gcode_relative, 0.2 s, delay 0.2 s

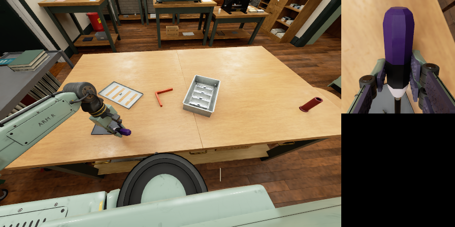R 526 206 827, -10 -18 -98, -87 49 -1, 30. Base. Head -8 54. Camera 229 -10 1335, 58 -8 -81, -14 -99 0

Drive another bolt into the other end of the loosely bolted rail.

G91 G1 X3.2 Y15.3 Z-0.3 A0.4 B0.0 C-2.6 S0.0
